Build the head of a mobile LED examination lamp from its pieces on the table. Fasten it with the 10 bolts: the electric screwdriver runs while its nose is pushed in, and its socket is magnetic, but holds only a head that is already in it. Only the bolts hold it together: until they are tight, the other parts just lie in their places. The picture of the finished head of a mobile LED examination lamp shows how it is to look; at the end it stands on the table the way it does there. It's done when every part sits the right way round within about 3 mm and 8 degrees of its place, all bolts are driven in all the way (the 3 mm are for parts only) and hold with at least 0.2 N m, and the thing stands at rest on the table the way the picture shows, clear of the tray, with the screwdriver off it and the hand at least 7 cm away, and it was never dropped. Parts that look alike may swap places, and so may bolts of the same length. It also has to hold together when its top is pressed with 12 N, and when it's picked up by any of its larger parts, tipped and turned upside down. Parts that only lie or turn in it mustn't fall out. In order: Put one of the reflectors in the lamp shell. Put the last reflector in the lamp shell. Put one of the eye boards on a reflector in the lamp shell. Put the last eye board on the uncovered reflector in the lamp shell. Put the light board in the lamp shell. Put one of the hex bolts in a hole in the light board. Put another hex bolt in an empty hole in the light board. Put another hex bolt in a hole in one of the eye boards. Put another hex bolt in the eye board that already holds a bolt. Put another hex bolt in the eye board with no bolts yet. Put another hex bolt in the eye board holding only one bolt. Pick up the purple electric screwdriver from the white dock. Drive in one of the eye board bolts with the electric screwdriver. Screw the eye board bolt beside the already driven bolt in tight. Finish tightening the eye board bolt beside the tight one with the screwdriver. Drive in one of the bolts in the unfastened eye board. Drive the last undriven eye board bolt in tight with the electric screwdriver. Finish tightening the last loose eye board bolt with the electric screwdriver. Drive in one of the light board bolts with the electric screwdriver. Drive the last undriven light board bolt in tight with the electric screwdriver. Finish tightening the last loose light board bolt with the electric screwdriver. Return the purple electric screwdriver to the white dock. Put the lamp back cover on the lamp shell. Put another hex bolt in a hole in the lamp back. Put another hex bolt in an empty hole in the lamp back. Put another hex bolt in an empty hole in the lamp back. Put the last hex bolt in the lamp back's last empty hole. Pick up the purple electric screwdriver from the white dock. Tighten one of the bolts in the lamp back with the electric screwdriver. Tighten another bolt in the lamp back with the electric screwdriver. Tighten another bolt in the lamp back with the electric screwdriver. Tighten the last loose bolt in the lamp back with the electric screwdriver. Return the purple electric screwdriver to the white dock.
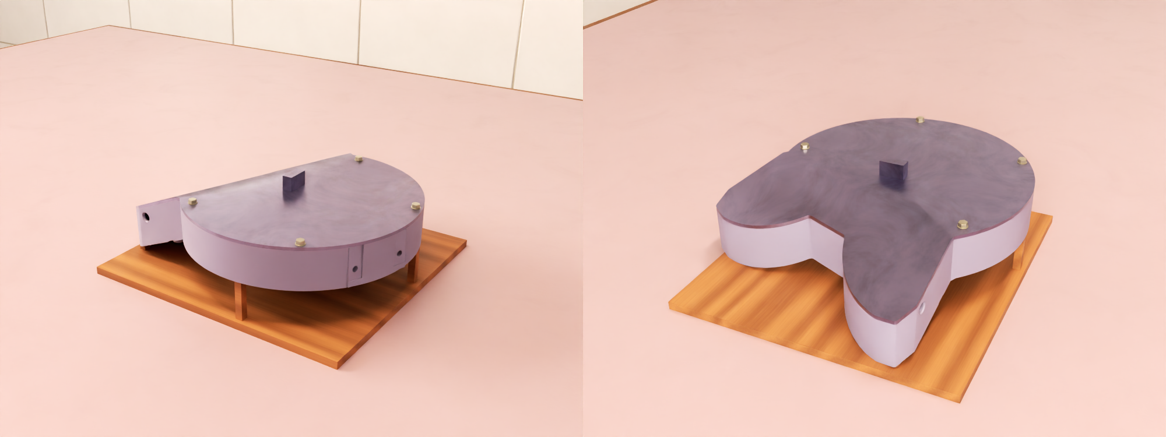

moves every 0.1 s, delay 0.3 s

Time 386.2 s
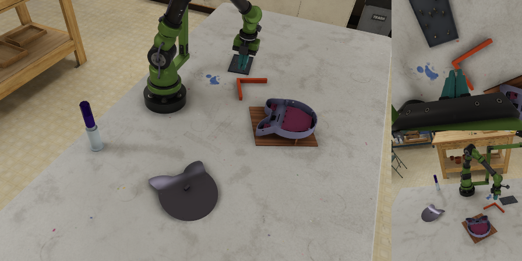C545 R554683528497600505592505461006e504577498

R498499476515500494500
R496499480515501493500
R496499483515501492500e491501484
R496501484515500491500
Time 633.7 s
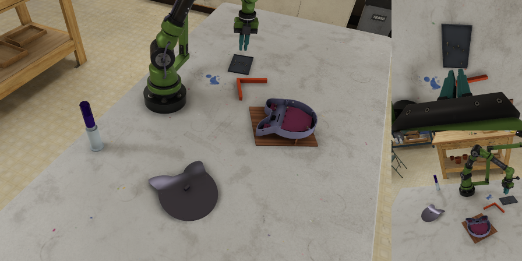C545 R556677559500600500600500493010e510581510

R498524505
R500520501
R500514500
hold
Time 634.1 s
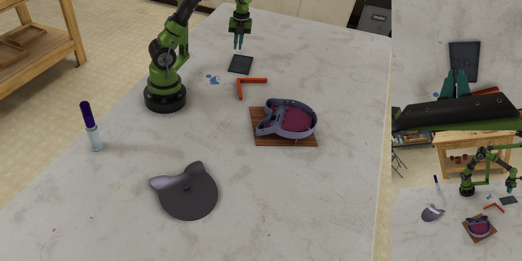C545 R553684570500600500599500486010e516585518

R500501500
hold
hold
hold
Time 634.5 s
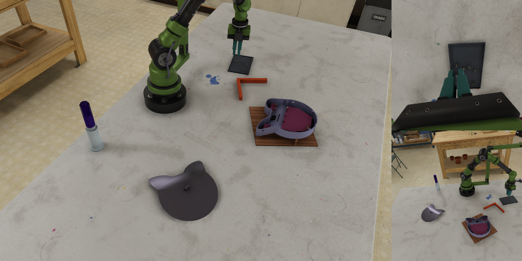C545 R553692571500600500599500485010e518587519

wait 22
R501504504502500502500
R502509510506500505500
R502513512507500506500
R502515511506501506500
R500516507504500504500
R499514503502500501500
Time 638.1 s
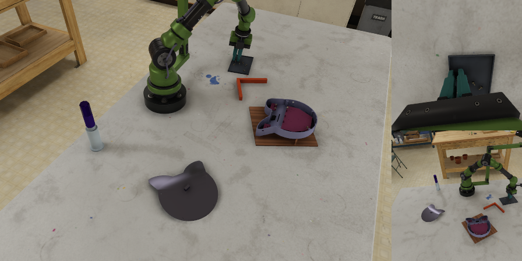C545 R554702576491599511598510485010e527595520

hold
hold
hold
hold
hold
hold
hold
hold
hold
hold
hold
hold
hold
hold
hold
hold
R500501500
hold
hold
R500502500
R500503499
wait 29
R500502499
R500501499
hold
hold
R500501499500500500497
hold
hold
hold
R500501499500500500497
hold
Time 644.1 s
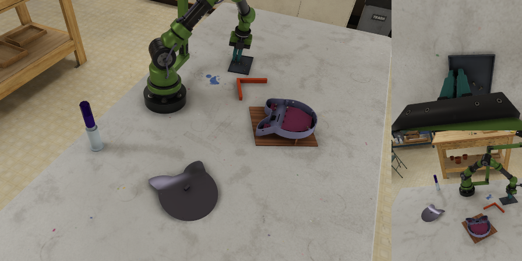C545 R554702576491599511598510485010e527595520

hold
R500501500500500500506
hold
hold
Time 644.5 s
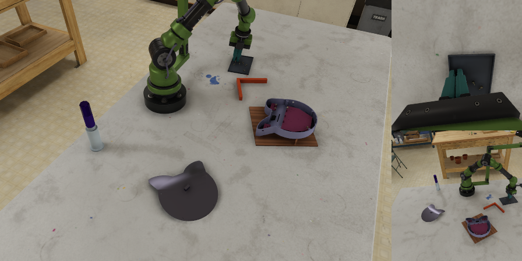C545 R554702576491599511598510485006e527595520

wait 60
R500500500
R500493500
R500484500
R501475500e492490491
R503470499500498500500
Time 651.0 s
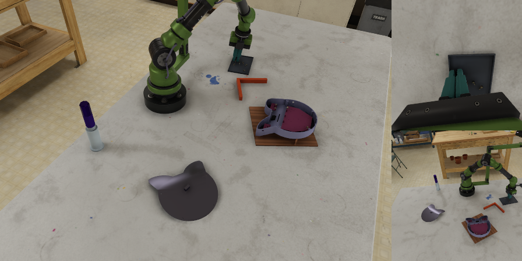C545 R554702576491599511598510485006e527595520

R512472494500494499500
R520479489500489498500
R526489486501485497500
R529497483501484497500
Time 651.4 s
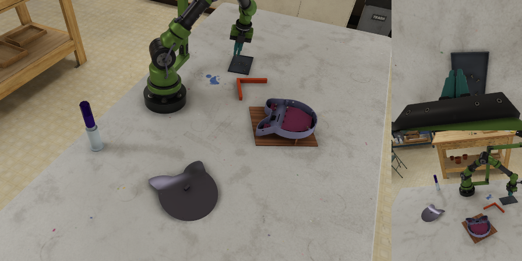C545 R554693576491599511599510487006e524591516

R530500482501484497500
R531501482500483496500
R532501482500483496500
R531502482500484497500
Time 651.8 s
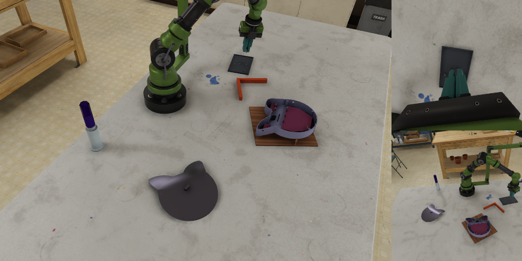C545 R565687570493599510600506507006e525591512

R526509484500486497500e515514491
R520519488500489498500
R512524493500494499500
R505525498
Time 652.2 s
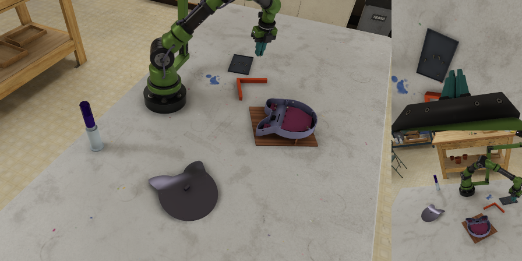C545 R578687561495599509595502532006e530595508

R501521500500499499500
R500517500
R500509501500500500500
R500503501
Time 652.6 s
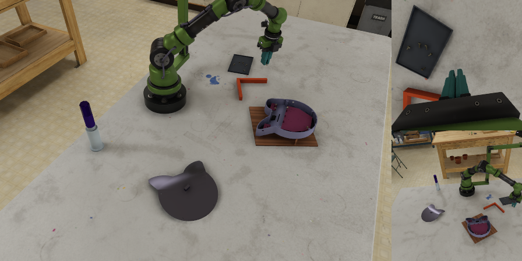C545 R584697558496600509591500542006e536602507

hold
hold
hold
hold
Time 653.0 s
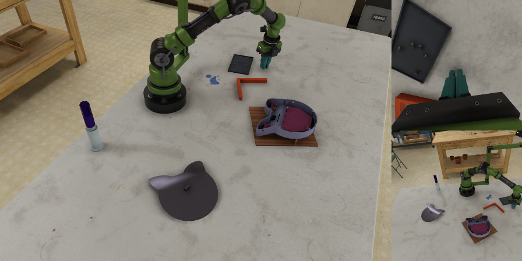C545 R584701558496600509591500542006e538604508

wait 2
R500501500
R500503500
R500504500
R500504500
R499503499
R499502499
hold
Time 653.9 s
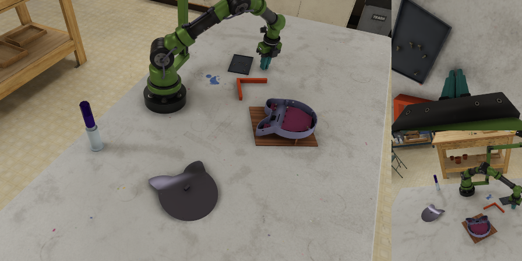C545 R584702558496600509591500542006e538604508

R500501500
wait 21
R500502500
hold
R500503499
hold
hold
hold
hold
hold
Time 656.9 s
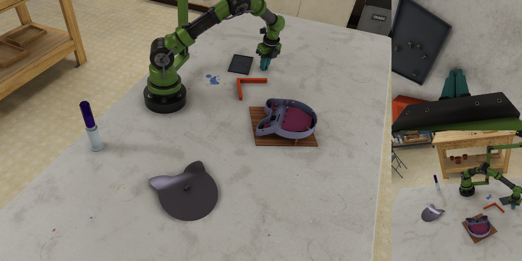C545 R584703558496600509591500542006e538605508

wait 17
R499501500
R500501500500500500514
R500501500500500500507
hold
hold
hold
hold
R500499500
hold
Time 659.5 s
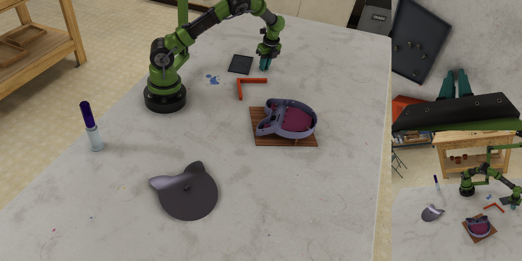C545 R584703558496600509591500542013e538605508

hold
hold
hold
hold
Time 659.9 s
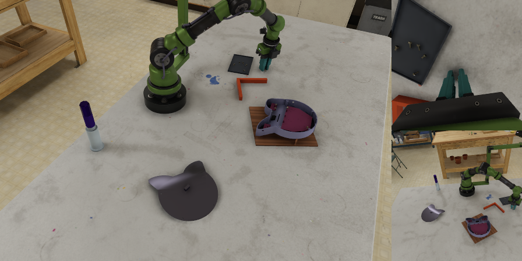C545 R584703558497600509591500542013e538605508

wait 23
R500495500
R500486500
R500477499497500499500
R501472497493499497500
R503471496489499495500
R503473495486499493500
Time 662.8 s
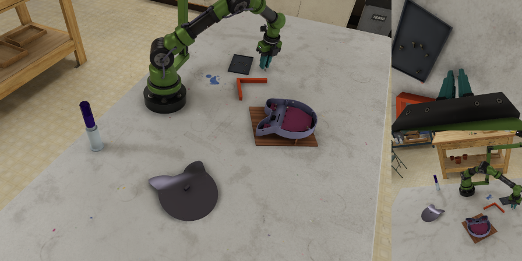C545 R584700558497600509591499542013e537603507

R502483496486498493500
R501498498487499494500
R501510499491500496500
R500515500496500498500
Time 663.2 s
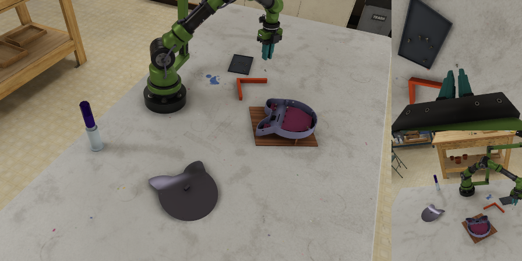C545 R585687556505599491590499544013e531597513

R499513500e505506500
hold
hold
hold
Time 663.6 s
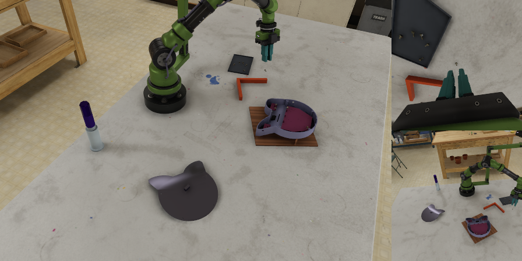C545 R585691556510597480590500544013e530598519

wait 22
R501502499496500498500
R501505498490500495500
R501507498486500493500
R502506499485501492500
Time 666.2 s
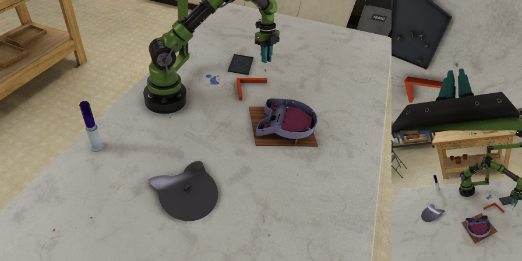C545 R585692555510597479590500544013e531598519

R502507498485501492500
R501510497485500492500e502516520
R501513497489500495500e508516510
R502514496495500498500e510514501
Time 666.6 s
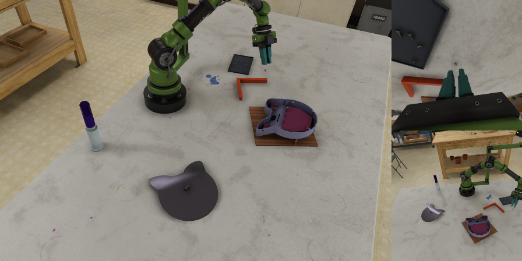C545 R586695555520589460590500543013e530601528

R502512496
R501508498
R501505499
R501503499
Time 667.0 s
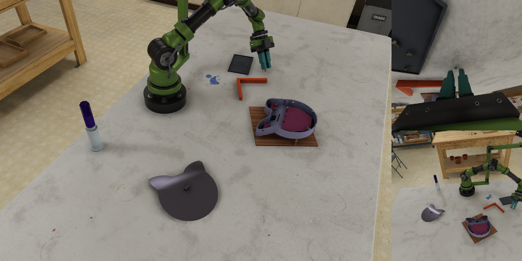C545 R586700553525582448590500543013e532608533

R501503499
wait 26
R501502499
R501501499
hold
R501501499500500500494
hold
hold
hold
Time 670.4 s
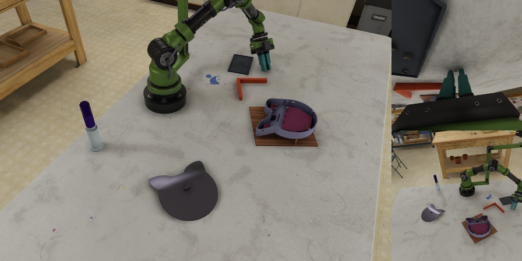C545 R587702553525582448590500544013e533609533

R500501499500500500497
hold
hold
hold
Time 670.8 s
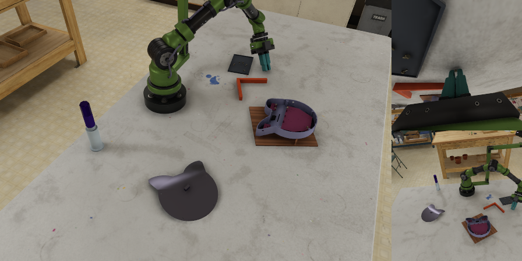C545 R587702553525582449590500544006e533609533

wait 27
R500497499
R500489499
R500479499501499501500
R499472499502498504500
R500471497504496508500
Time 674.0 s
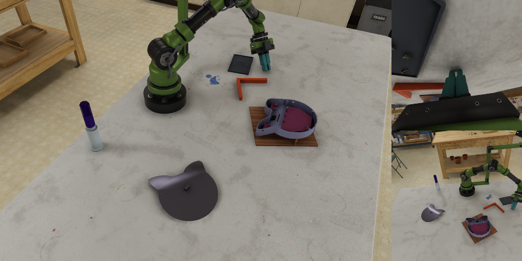C545 R587701553525582449590500544006e533609533

R501477496506493511500
R500486495507491513500e503492477
R500492495508491513500
R501496494509490512500
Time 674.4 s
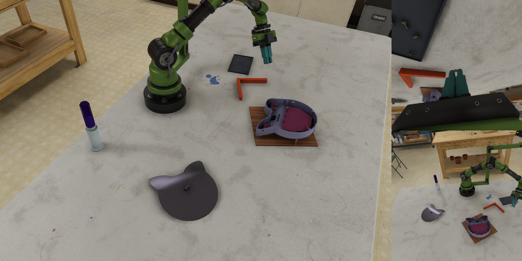C545 R587691552522585452588504547006e531602528

R500498494509489511500
R499499494508489510500
R499499494508488510500
R499498494508487509500
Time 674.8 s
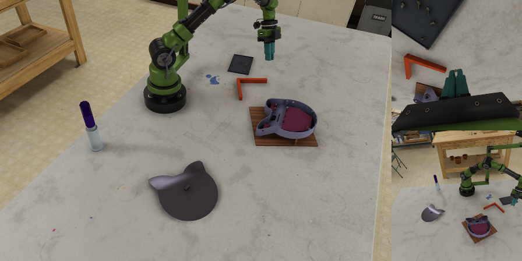C545 R587686550511593466579513560006e532599519

R499498494508486507500
R499497493507485506500
R499497492506485506500
R499497493505484506500
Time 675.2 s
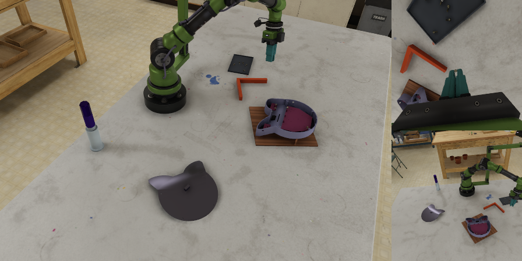C545 R586686547502598479564515575006e533599511

R499497493504483505500
R499497492502483505500
R499498493500484506500
R499498494500484508500
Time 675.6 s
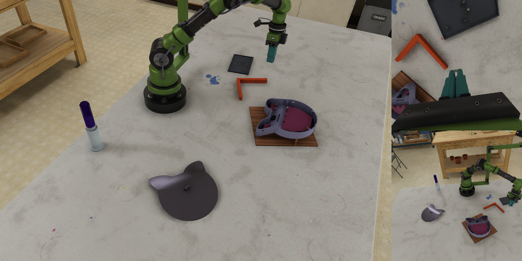C545 R586684544496599488543512590006e533598504

R499498494499484509500
R499498494499485510500
R499498494499487511500
R500498494498488512500
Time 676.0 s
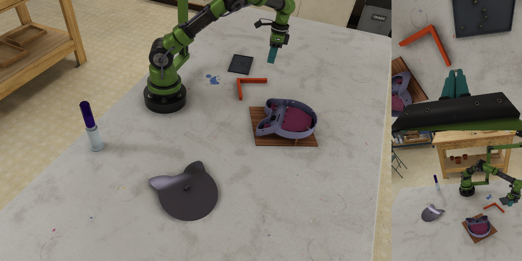C545 R585683541490599489518513598006e534599502

R500499494498488513500
R499500495499489514500
R499500495500490515500
R500500495501490516500
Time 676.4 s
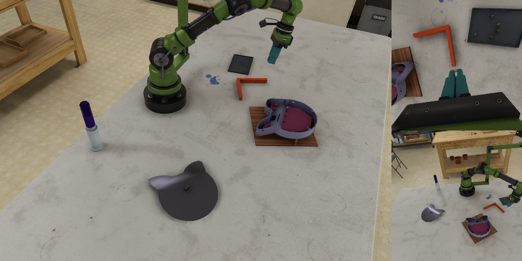C545 R585682538476596484495516599006e538604504

R499501495501491516500
R498504496502492516500
R498510496502492516500
R499517497502493514500
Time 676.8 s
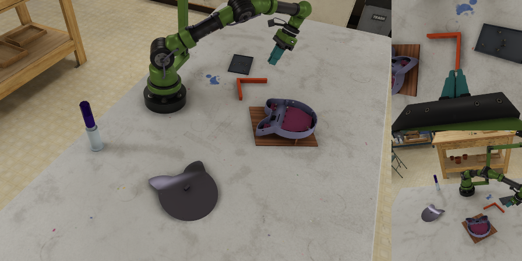C545 R585682536458588479476512596006e543613510

R499523498502496510500
R500525498501498506500
R500522499
R500516501500499500500
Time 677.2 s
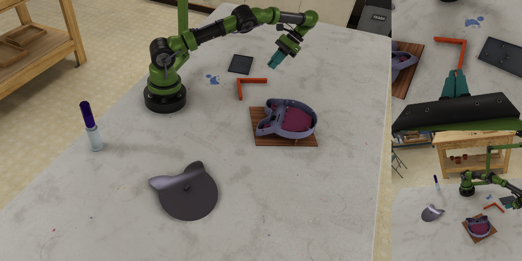C545 R584685534443579476465503593006e548627518

hold
R500502500
hold
hold
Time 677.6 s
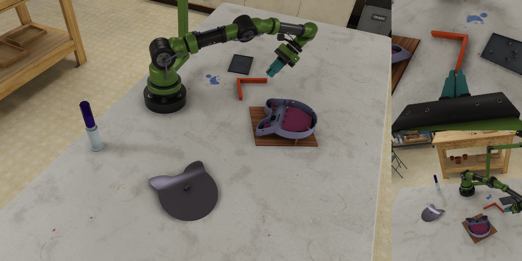C545 R584695534438575475462499592006e549635520

hold
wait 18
R500503500
R500508500
R500508500
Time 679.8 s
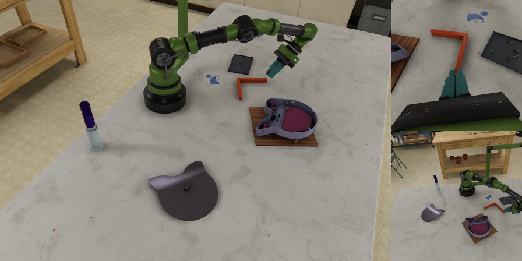C545 R584696534439575475461499592006e549635520

R500505500
R500503500
R499503500
hold
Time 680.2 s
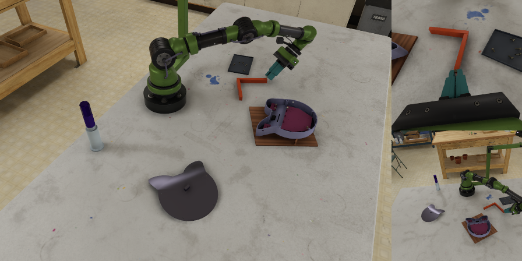C545 R584698534439575475461499592006e550637520

R500503500
hold
hold
hold
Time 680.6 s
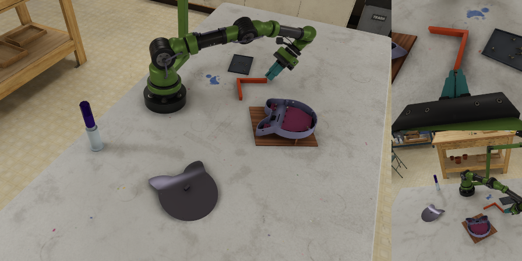C545 R584699534439575475461499592006e550637520

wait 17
R500503500
hold
R500502500
R500502500501500500509
R500501500
hold
hold
hold
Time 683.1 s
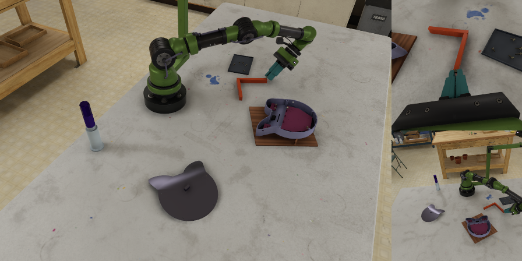C545 R584699534438575475462499592006e550637520

hold
hold
hold
hold
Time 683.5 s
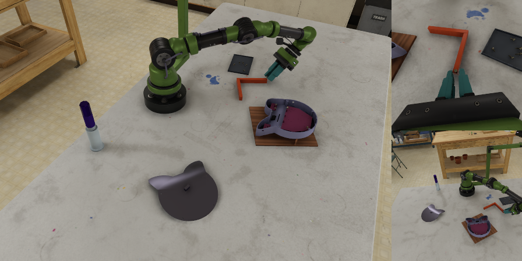C545 R584699534438575475462499592015e550637519

R501500500501500497500
R501499500502500493500e500479480
R501499500504500489500
R501499500506500486500
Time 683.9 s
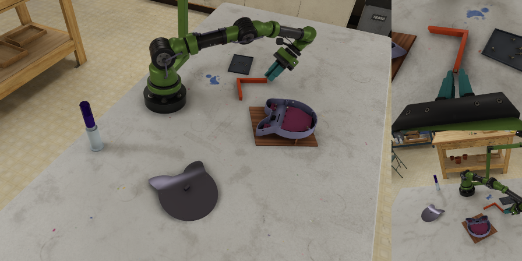C545 R584699534438575476462499592015e550637519

R501498501507500484500
R502498501507500484500
R502498501507501484500
R501498501507501484500
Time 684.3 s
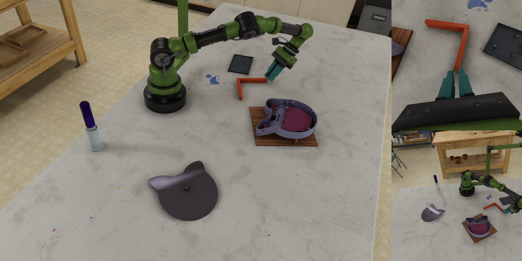C545 R584699534451585480461499592015e549626509

R501498501507500484500
R502498501507500484500
R501498500507500484500
R500498500507500484500
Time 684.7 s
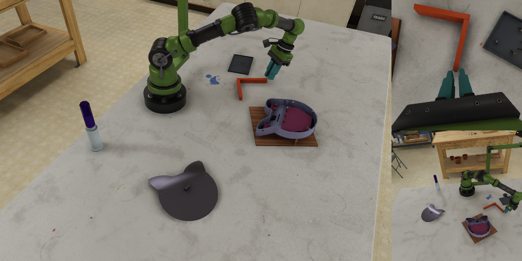C545 R585698534473596489462500592015e544613496

R500498501506500485500
R501499500506500487500
R501499499505500489500
R501499500504500490500
